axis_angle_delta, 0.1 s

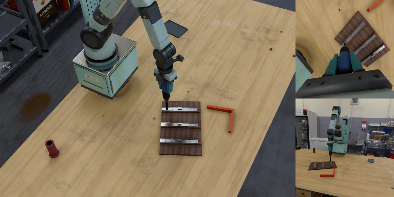R 345 -26 179, 0 1 -100, 98 -17 0, 36. Camera 917 -1001 1465, -37 53 -77, 86 51 -6

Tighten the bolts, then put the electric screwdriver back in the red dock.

position: 0.0 0.0 -0.3; gripper: 2.6
